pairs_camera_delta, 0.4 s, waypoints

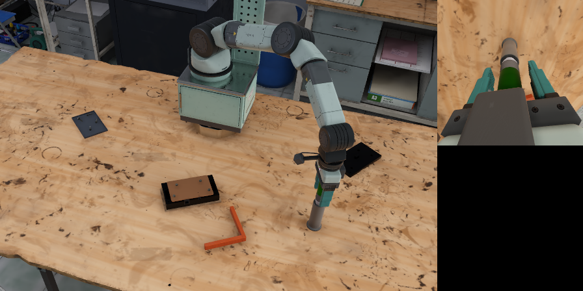R 311 146 1379, -2 75 66, 5 66 -75, 62. Camera 1161, 3 -75 -66

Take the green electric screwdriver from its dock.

position x=+0 y=-1 z=+0 grip=-38
